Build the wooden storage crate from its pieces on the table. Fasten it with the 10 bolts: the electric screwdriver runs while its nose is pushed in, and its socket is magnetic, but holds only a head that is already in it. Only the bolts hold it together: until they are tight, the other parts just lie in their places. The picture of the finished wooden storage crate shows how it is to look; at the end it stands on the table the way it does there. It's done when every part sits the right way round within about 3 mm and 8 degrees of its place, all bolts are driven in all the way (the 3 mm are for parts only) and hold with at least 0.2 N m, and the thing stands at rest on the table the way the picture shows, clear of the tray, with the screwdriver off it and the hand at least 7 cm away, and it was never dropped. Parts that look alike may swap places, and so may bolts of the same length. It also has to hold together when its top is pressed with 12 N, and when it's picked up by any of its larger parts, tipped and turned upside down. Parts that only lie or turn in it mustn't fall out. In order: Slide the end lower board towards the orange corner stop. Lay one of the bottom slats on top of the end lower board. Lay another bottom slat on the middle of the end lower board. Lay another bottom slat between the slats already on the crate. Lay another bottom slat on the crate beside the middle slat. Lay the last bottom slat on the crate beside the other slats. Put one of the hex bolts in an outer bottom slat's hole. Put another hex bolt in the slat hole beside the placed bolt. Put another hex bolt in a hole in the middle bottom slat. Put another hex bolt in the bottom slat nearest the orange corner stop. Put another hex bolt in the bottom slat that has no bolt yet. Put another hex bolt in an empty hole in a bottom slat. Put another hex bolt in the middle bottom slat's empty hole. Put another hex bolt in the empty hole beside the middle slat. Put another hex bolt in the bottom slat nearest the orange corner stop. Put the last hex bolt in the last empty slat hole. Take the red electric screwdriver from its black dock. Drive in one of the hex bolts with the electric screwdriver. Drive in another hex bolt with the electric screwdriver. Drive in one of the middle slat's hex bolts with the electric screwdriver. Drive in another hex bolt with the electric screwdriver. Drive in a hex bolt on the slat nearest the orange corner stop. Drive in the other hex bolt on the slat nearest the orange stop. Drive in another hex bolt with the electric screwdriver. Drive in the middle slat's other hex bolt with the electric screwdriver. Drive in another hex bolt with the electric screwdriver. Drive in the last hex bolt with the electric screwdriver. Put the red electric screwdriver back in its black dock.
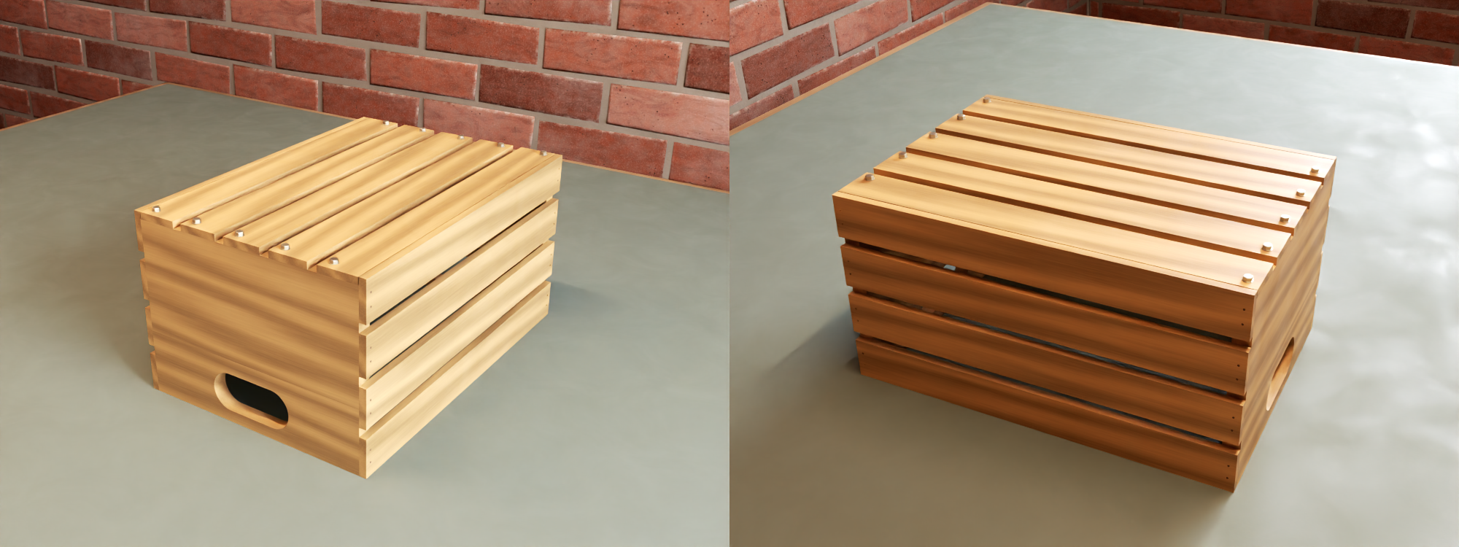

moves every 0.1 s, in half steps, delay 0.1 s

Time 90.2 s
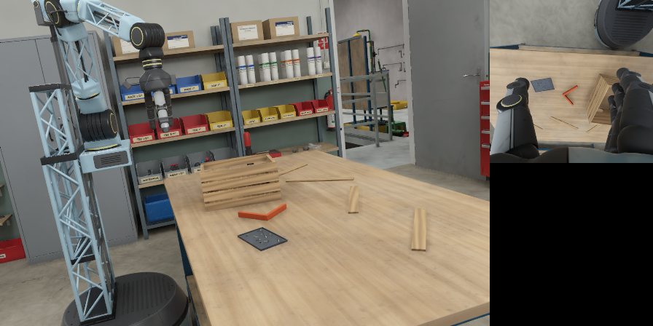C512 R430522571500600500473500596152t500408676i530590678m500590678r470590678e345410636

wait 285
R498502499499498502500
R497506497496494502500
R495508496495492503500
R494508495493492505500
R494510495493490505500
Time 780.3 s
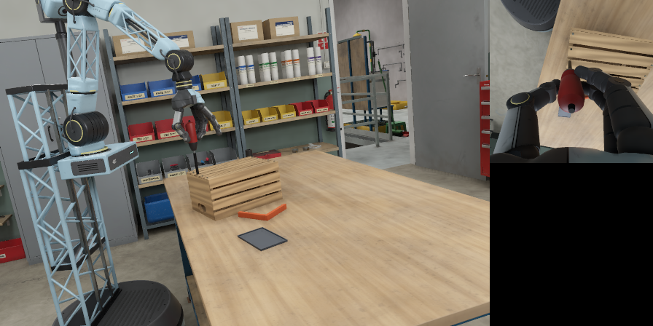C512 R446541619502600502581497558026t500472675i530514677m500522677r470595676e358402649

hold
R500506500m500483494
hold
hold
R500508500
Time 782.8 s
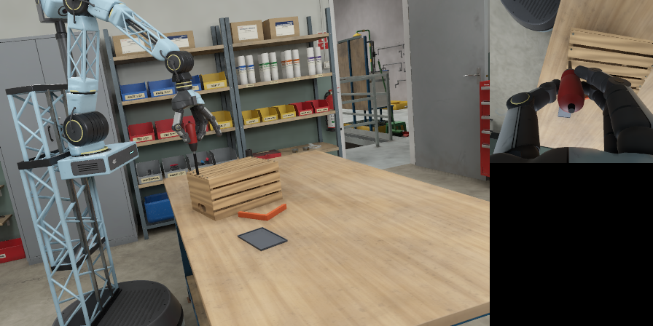C512 R446542619502600502581497559026t500472675i530514677m500522677r470595676e359402649

hold
hold
hold
hold
hold
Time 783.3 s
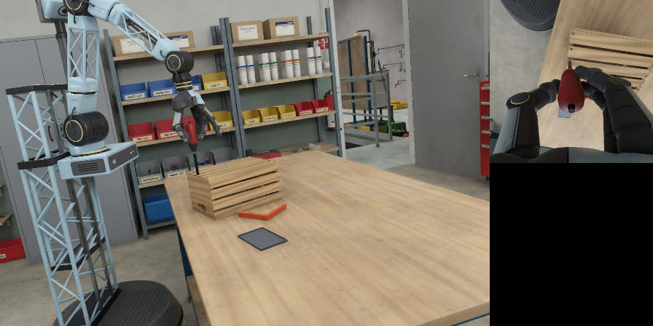C512 R446542619502600502581497558026t500472675i530514677m500522677r470595676e359402649

hold
R500504500
R500498500
R500492500
R500488500
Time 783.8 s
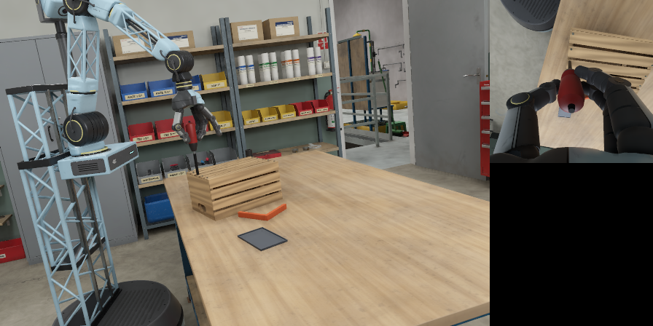C512 R446541619502600502581497558026t500472675i530514677m500522677r470595676e358402649

R500486500
hold
hold
hold
hold
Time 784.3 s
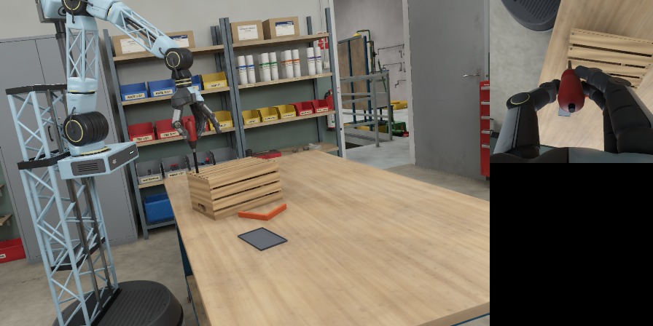C512 R446539619502600502581497558026t500472675i530514678m500522678r470595676e357401650

hold
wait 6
R496490505
R492478509
R484478523
R475488539
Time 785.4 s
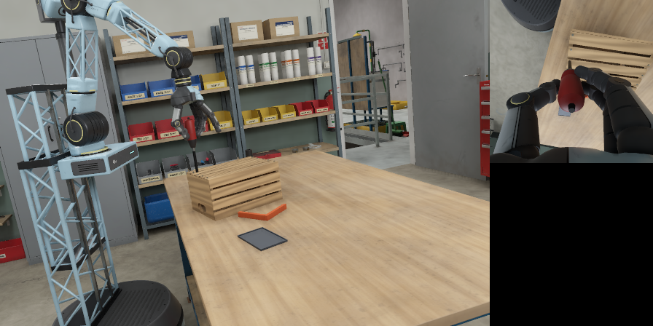C512 R445536621502600502581497558026t500472675i530514678m500522678r470595676e354400652

R475500539
R481508529
R491508514
hold
R499498502
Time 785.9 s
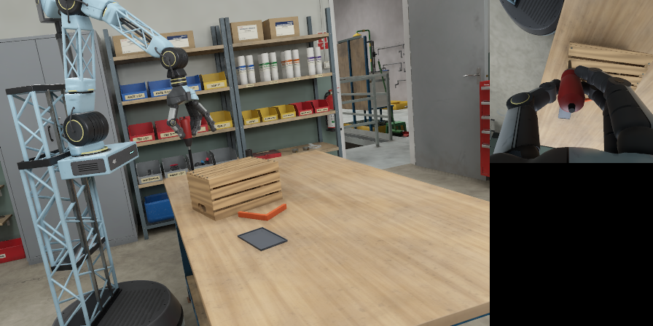C512 R441538628502600502581497558026t500472675i530514678m500522678r470595676e350400654

hold
hold
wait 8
R502502501
R502506501
R502508501
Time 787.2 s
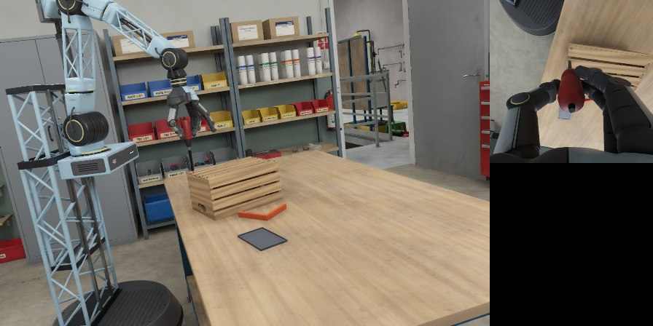C512 R441538628502600502581497558026t500472675i530514678m500522678r470595676e351400654

R500506500
R500506500
R500508500
hold
R500506500
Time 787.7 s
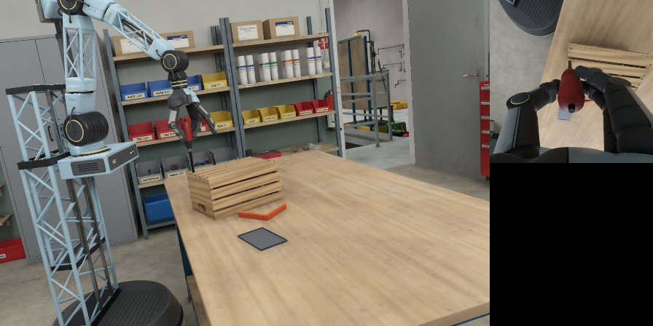C512 R441540628502600502581497558026t500472675i530514677m500522678r470595676e352400653

R499506502
hold
R500506500
hold
R498508499
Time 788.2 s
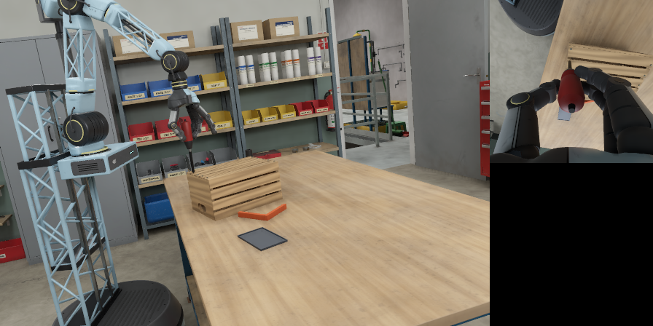C512 R441540628502600502581497558026t500472675i530514677m500522678r470595676e352400653

hold
hold
hold
hold
R500508500
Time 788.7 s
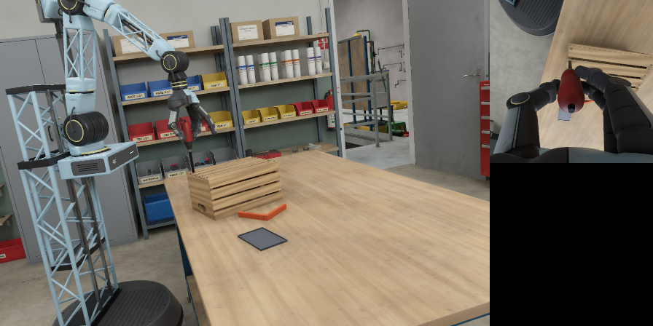C512 R441540628502600502581497558026t500472675i530514677m500522677r470595676e352400653

hold
hold
hold
hold
hold
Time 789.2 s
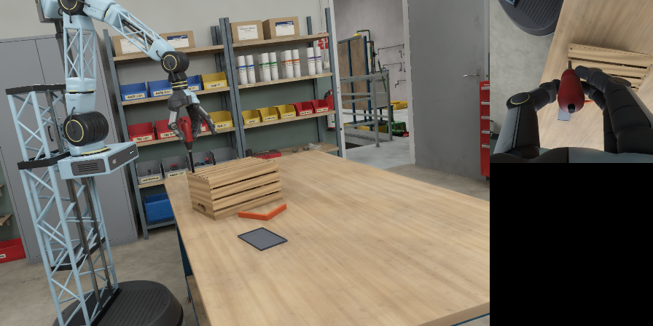C512 R441541628502600502581497558026t500472675i530514677m500522677r470595676e352400653

R499508502
hold
hold
hold
R500508500
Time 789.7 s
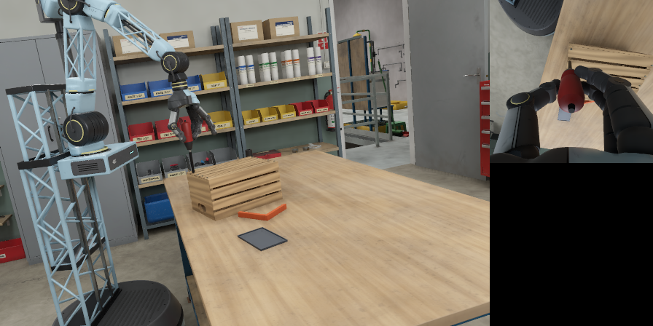C512 R441541628502600502581497558026t500472675i530514677m500522677r470595676e352400653

hold
hold
hold
hold
R500508500
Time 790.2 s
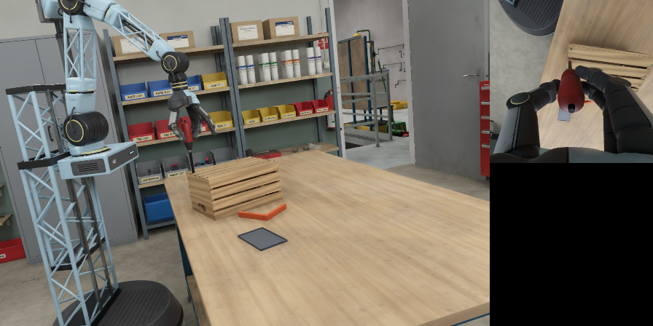C512 R441541628502600502581497558026t500472675i530514677m500522677r470595676e353400653

hold
hold
hold
R500508500
hold
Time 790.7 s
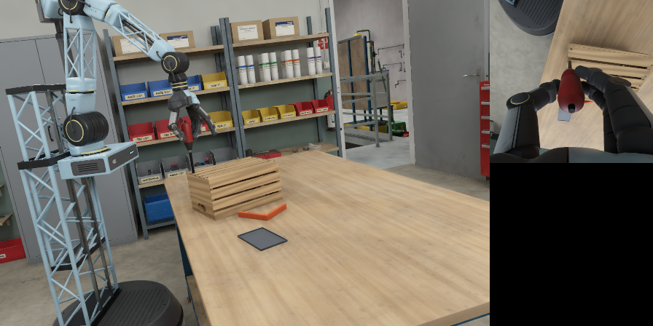C512 R441541628502600502581497558026t500472675i530514677m500522677r470595676e353400653

hold
Rt500523491
R499508502
hold
hold
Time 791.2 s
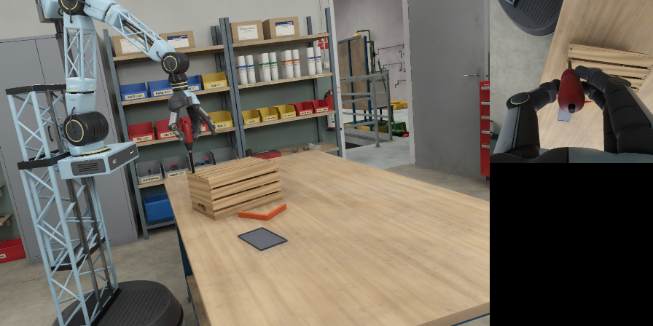C512 R441541628502600502581497558026t500473675i530514677m500522677r470595676e353400653

hold
R500508500
hold
hold
hold
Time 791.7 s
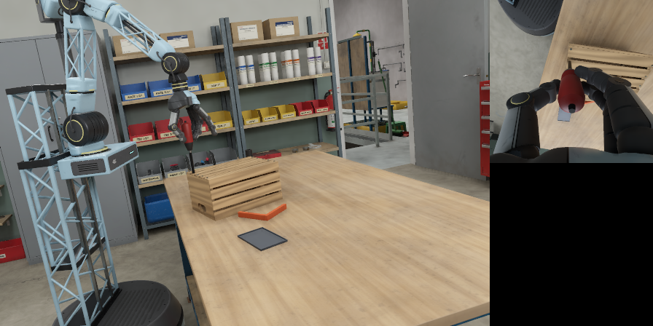C512 R441542628502600502581497558026t500473675i530514677m500522677r470595676e353400653

R498508499
hold
hold
hold
R500508500
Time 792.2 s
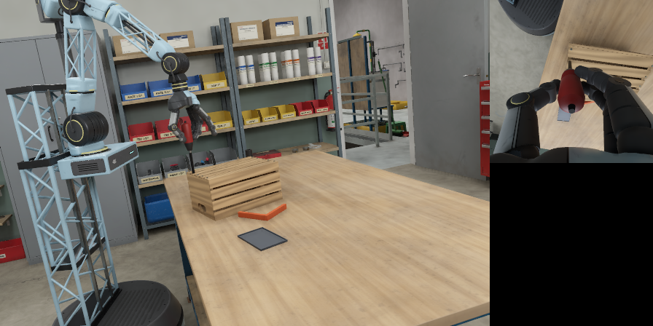C512 R441542628502600502581497559026t500473675i530514677m500522677r470595676e353400653

hold
hold
hold
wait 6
Re505502507
R499506502
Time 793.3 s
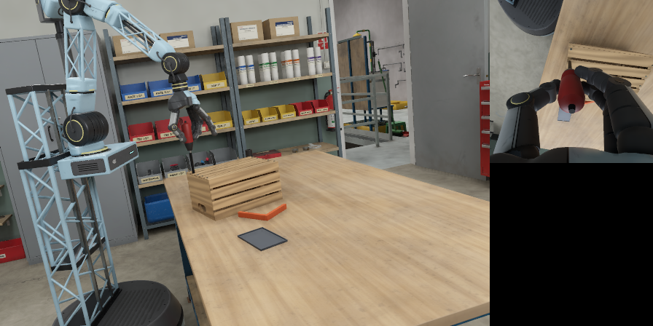C512 R441542628502600502581497558026t500473675i530514677m500522677r470595676e353400653

R499498502
R498492499
R498488499
R500488500
hold
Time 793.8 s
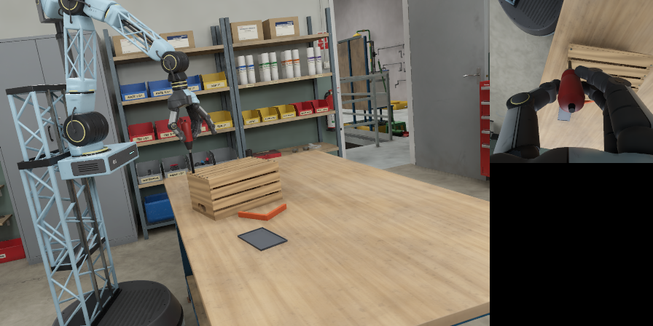C512 R441540628502600502581497558026t500473675i530514678m500522678r470595676e352400654

hold
hold
hold
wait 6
R499496502
R495484506
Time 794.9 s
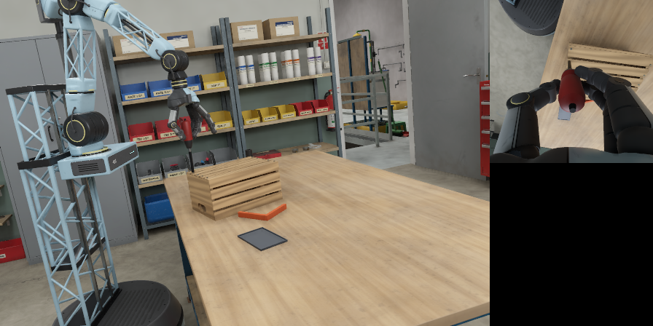C512 R441539628502600502581497558026t500473675i530514678m500522678r470595676e351400654

R489476517
R480482533501500498500
R474494543
R478504536
R488510521
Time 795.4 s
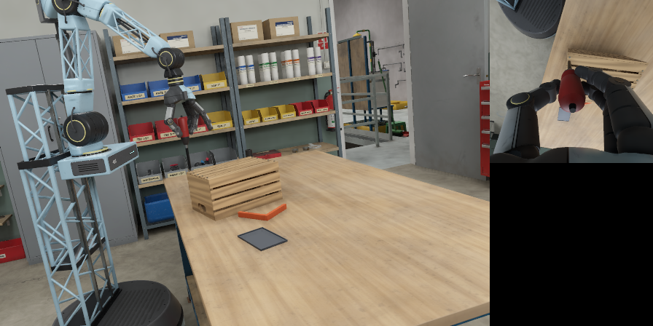C512 R436537636503600502581496558026t500473675i530514678m500522678r470595676e344399657

R495508509
hold
hold
Rt500522492
hold
hold
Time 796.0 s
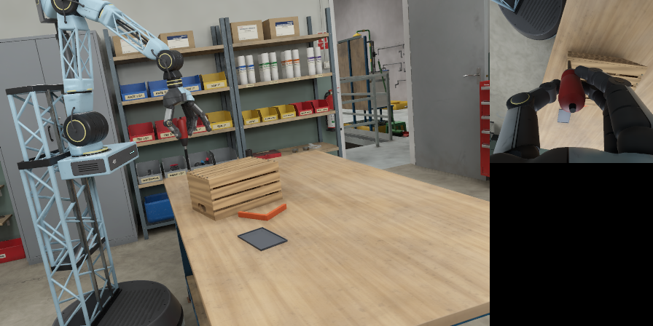C512 R435538637502600503581496558026t500473675i530514678m500522678r470595676e344399657

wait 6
R500502500
R500506500
R500508500
R500508500
R498508499
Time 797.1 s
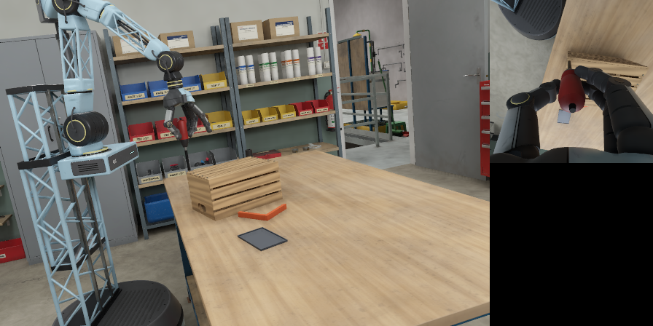C512 R435539637502600503581497558026t500473675i530514678m500522678r470595676e345399657

R500508500
hold
hold
R500506500
R498506499
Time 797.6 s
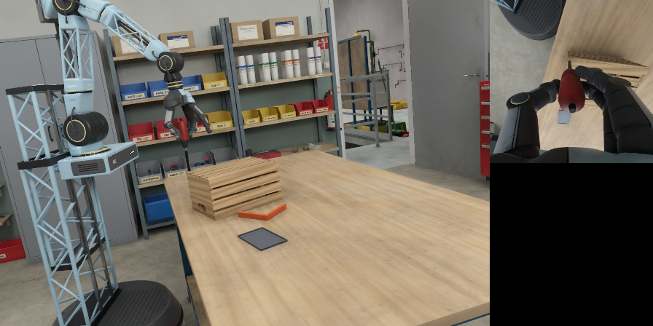C512 R435540637502600503581496558026t500473675i530514678m500522678r470595676e345399657

R498506499
R500506500
R499508502
hold
hold
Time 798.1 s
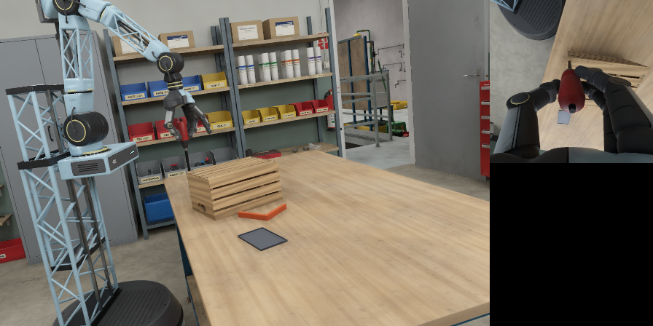C512 R435540637502600503581496558026t500473675i530514678m500522678r470595676e346399657

R500506500
R500508500
hold
hold
hold
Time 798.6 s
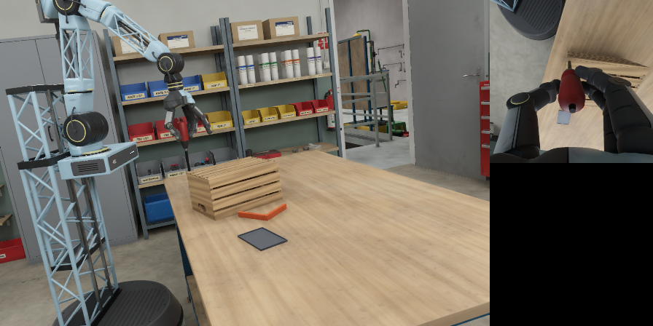C512 R435540637502600503581496558026t500473675i530514678m500522678r470595676e346399657

R498508499
hold
hold
R499508502
hold
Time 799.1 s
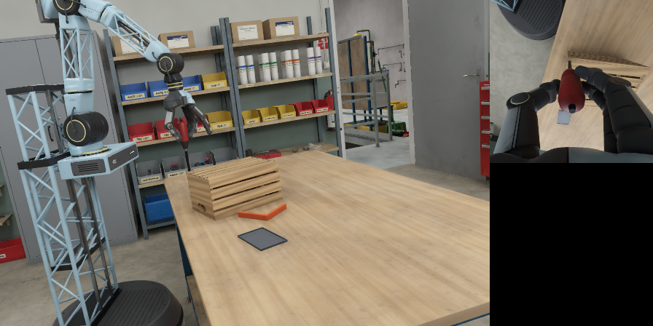C512 R435541637503600503581496558026t500473675i530514677m500522678r470595676e346399657

hold
hold
hold
R498508499
hold
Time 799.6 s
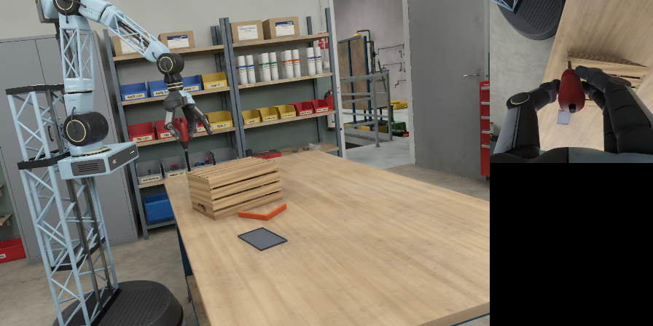C512 R435541637503600503581496558026t500473675i530514677m500522678r470595676e346399657

hold
R499508502
hold
hold
hold
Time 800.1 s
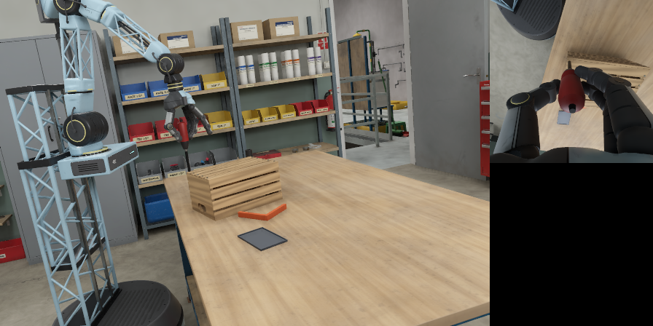C512 R435541637503600503581496558026t500473675i530514677m500522678r470595676e346399657

hold
hold
R497508500
hold
R500508500
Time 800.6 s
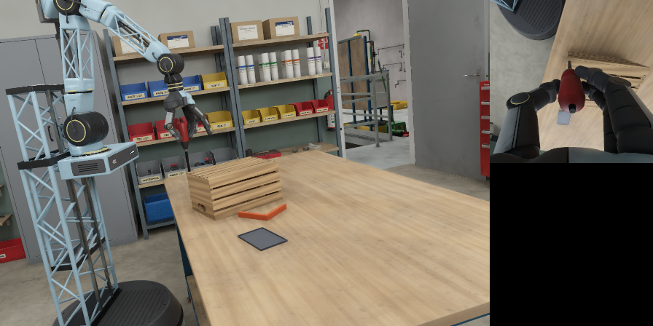C512 R435541637503600503581496558026t500473675i530514677m500522678r470595676e346399657

R500508500
hold
hold
R497508500
hold
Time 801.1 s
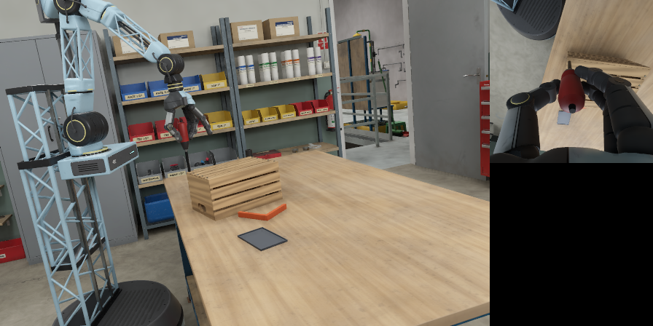C512 R435541637503600503581496558026t500473675i530514677m500522678r470595676e346399657

hold
hold
R500508500
hold
hold
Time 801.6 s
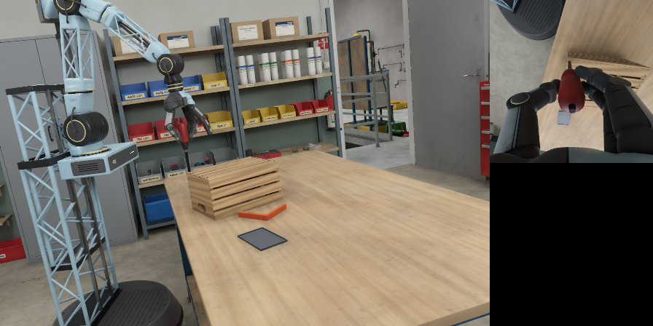C512 R436542637503600503581496558026t500473675i530514677m500522678r470595676e347399657

R497508500
hold
hold
R500508500i500482492
hold
